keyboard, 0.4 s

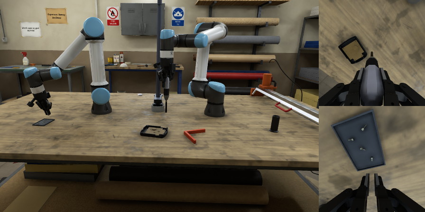R -737 440 1358, 11 97 22, -91 1 42, 11. L 43 226 1245, 0 100 0, 70 0 71, 32. Camera 1260, 0 28 96, 100 -1 0

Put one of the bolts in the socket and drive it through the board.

L> a79 f3 w5 e13 x10
